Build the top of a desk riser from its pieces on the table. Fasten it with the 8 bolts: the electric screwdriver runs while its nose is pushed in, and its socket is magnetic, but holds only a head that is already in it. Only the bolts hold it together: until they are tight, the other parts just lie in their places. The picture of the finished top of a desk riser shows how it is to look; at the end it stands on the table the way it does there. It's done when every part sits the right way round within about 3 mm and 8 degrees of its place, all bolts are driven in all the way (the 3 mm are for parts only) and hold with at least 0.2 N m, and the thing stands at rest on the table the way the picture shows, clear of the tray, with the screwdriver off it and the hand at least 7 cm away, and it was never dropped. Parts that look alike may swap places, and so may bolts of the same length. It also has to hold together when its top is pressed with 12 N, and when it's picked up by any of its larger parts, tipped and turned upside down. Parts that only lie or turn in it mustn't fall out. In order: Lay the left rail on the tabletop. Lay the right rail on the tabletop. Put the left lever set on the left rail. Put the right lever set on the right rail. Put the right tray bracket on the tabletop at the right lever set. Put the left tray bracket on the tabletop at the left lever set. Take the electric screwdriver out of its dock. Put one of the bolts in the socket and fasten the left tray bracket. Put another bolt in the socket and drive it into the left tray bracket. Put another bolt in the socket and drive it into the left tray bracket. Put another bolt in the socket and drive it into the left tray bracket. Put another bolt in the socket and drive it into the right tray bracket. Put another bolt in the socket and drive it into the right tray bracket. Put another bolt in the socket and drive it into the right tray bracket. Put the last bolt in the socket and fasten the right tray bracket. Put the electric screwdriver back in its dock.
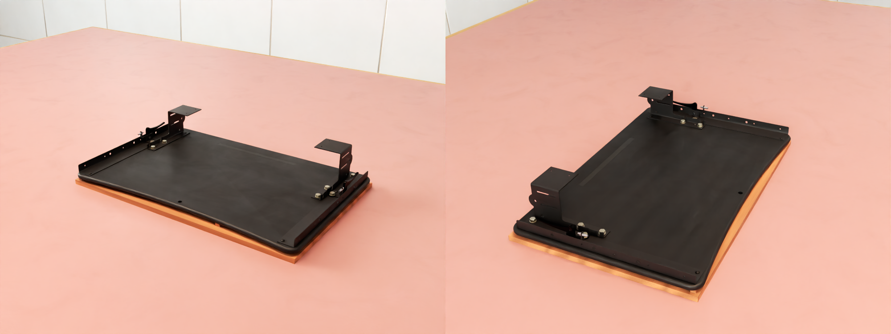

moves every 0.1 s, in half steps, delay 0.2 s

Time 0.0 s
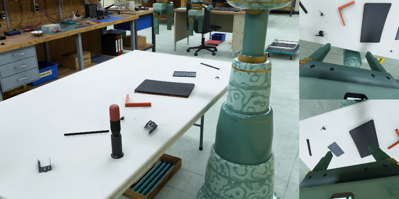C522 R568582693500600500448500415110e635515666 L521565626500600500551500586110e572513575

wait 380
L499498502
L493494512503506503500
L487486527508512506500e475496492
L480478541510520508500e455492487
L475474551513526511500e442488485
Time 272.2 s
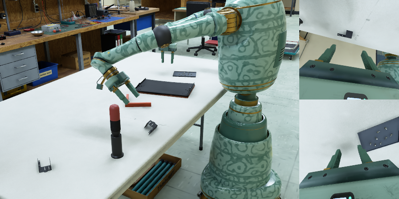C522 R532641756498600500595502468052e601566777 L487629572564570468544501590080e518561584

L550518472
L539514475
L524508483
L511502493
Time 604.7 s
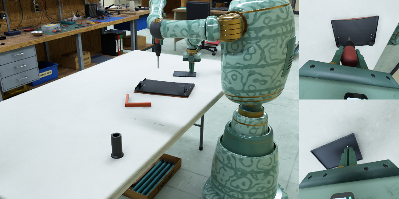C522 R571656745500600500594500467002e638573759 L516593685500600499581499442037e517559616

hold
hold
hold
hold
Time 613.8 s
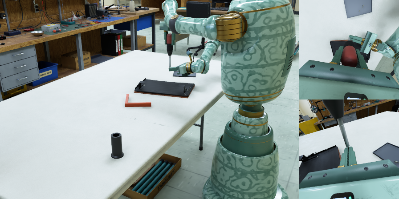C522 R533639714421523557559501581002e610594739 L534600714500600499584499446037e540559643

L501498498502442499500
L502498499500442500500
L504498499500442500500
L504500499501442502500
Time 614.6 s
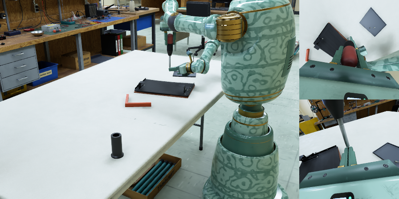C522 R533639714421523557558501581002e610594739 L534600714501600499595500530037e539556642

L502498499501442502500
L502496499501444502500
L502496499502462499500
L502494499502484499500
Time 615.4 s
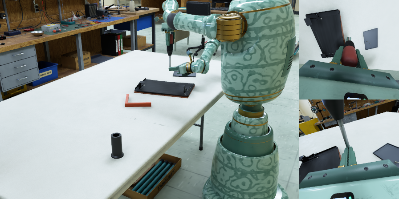C522 R533638714421522557559501581001e610594739 L534600714501600500561499579037e538554642

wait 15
R502500499500500500514
hold
L499496498501500502500
hold
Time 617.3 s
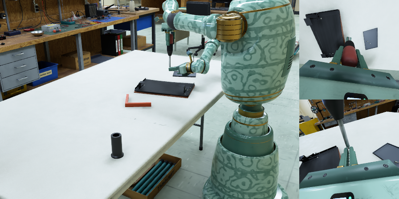C522 R533638714421522557559501581016e610594739 L534600714501600500562499579037e538554642

R501498498
R507498494 L502496499
R511496489
R516496483498500499500 L502494499
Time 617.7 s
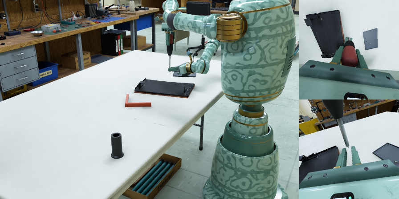C522 R533638714421522557559501581016e610594739 L534600714500600501562499579037e537554641

R516496475493500498500 L499492498500502500500
R507496467487500497500 L494492493500508500500
R497498459478502496500 L484494486500518500500
R485502452471504491500 L468494474500534500500
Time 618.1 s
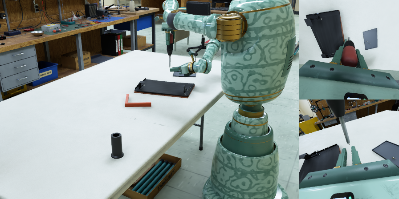C522 R536638711421525556559502581016e612596739 L534599714500600500562500578037e538554642

R475504447464504491500e473502478 L454494463500548500500
R469506446462504490500 L444496453500560500500
R467506447461506488500 L438498449500568500500
R464506446461506488500 L436498447498570501500
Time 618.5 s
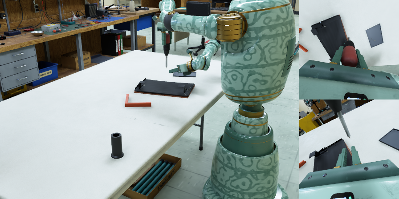C522 R533639701424540551561516578016e608598735 L528599709500600500579500562037e532555637

R466504445461506488500 L436496447498570501500
R468502444461508486500 L438496447500570500500
R470502444461510486500 L438498449500570500500e477526463
R468504444463510487500e468496467 L436498449500570500500
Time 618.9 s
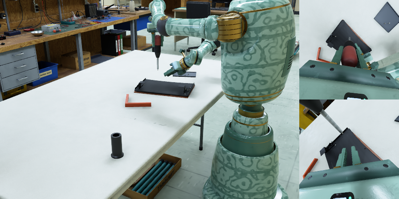C522 R525640690431559541567531568016e602598729 L514599698501600499599500515037e524559628

R470510450468510488500 L439500450500566500500
R476516459474508488500 L447504457501556502500
R483522467479506491500 L457512466501546502500
R490526480486504495500 L475522478500530500500
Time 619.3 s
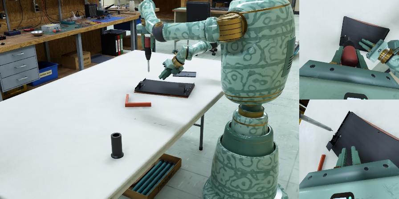C522 R519641679439574529574540554016e596598721 L502599689501600499595499470037e520564620

R495530491493502498500 L486532487498516501500
R499530498 L495536495
R500524500 L500536500500502500500
R502516499 L502534499
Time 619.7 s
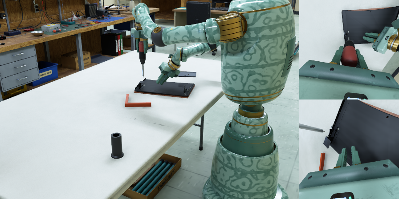C522 R516648673445581521579542545016e594600717 L494604682500600499582499443037e519569617

R501510498 L502530499
R502506499 L502520499
L502512499
R502506499
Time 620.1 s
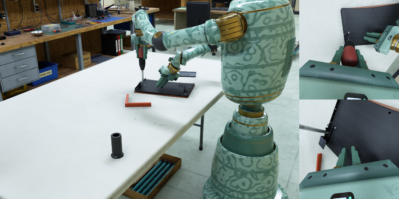C522 R515652673445581521579542545016e594601716 L494611682500600499582499442037e520574617

hold
L500496500
hold
hold
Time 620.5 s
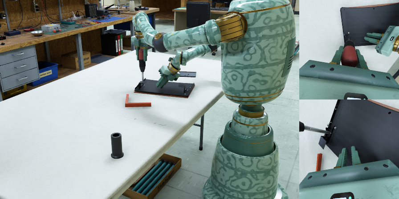C522 R516652673445580521579542545016e595601716 L494614682500600499582499442037e520575616

hold
hold
hold
hold
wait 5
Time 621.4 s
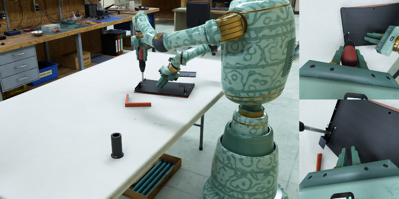C522 R516652673445580521579542545016e594601716 L494614682500600499582499442037e520575616

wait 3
L499500498
L499504498
L501506498
L502506499
L500504500
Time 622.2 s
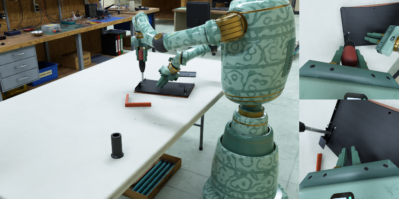C522 R516652673445580521579542545016e594601716 L494615682500600499582499442037e520575616

L500504500
L499502498
L499502498
L500502500
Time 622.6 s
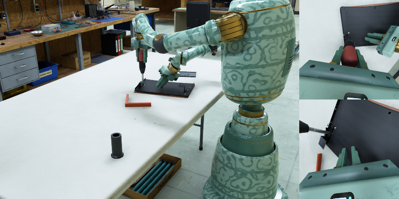C522 R516652673445580521579542545016e594601716 L494617682500600499582499442037e521576616

hold
L500500500
hold
hold
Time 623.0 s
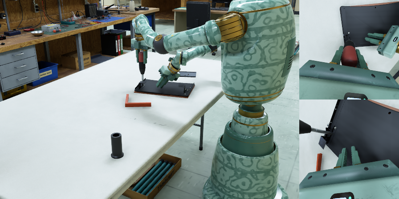C522 R516652673445580521579542545016e594601716 L494618681500600499582499442037e521577616

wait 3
L502498499
L502502499
L502506499
L499510498
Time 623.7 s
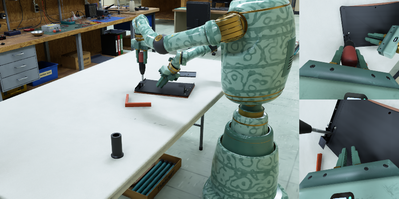C522 R516652673445580521579542545016e594601716 L494618681500600499582499442037e521577616

L499512498
L499512498
L501510498
L502510499
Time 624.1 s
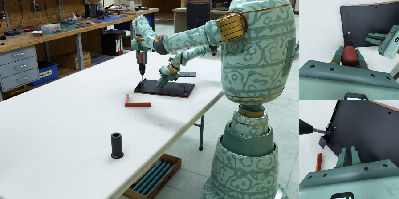C522 R516652673444580521578542545015e594601716 L494619681500600499582499442037e521578616

L502512499
R502506499498500499500 L502512499
L501512498
hold
